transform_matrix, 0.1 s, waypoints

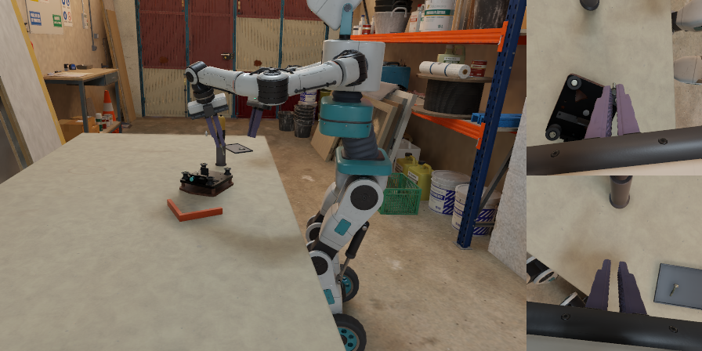R 421 -78 113, 17 22 -96, 67 -74 -5, 13. L 479 238 148, -22 -27 -94, -92 -27 29, 8. Base. Camera 131 1553 491, 13 -94 -32, -99 -15 4
right matrix: 0.721 0.671 0.173 0.421 0.636 -0.740 0.219 -0.078 0.275 -0.048 -0.960 0.113; gripper: 0.013
left matrix: 0.327 -0.920 -0.218 0.479 -0.926 -0.266 -0.267 0.238 0.188 0.289 -0.939 0.148; gripper: 0.008
base: 0.000 0.000 0.000

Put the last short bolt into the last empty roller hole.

right matrix: 0.787 0.606 0.116 0.435 0.590 -0.794 0.147 -0.127 0.181 -0.047 -0.982 0.102
left matrix: 0.104 -0.988 -0.118 0.501 -0.991 -0.093 -0.095 0.276 0.083 0.127 -0.988 0.150; gripper: 0.000
